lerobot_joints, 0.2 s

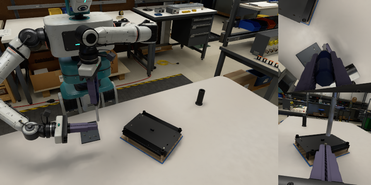R joints 34 53 -64 95 -25 41 -108, 439 -63 155, 16 98 -15, 99 -16 0, 2. L joints 102 3 -84 77 -79 98 -44, 444 -46 316, 0 0 -100, 86 -50 0, 29. Torso joints 395. Base. Camera 1091 -165 782, -74 37 -57, 43 90 2
{"right_j1.pos": 33.8, "right_j2.pos": 53.2, "right_j3.pos": -64.0, "right_j4.pos": 94.6, "right_j5.pos": -25.4, "right_j6.pos": 40.9, "right_j7.pos": -108.2, "right_grip.pos": 1, "left_j1.pos": 102.1, "left_j2.pos": 2.9, "left_j3.pos": -84.5, "left_j4.pos": 77.5, "left_j5.pos": -79.3, "left_j6.pos": 98.5, "left_j7.pos": -44.1, "left_grip.pos": 22, "t1.pos": 394.8, "forward.pos": 0.0, "left.pos": 0.0, "turn_left.pos": 0.0}

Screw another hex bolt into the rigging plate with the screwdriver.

{"right_j1.pos": 33.7, "right_j2.pos": 53.3, "right_j3.pos": -63.9, "right_j4.pos": 94.6, "right_j5.pos": -25.4, "right_j6.pos": 40.9, "right_j7.pos": -108.3, "right_grip.pos": 0, "left_j1.pos": 101.7, "left_j2.pos": 3.0, "left_j3.pos": -84.7, "left_j4.pos": 77.8, "left_j5.pos": -79.5, "left_j6.pos": 98.1, "left_j7.pos": -43.9, "left_grip.pos": 0, "t1.pos": 394.9, "forward.pos": 0.1, "left.pos": 0.0, "turn_left.pos": 0.0}
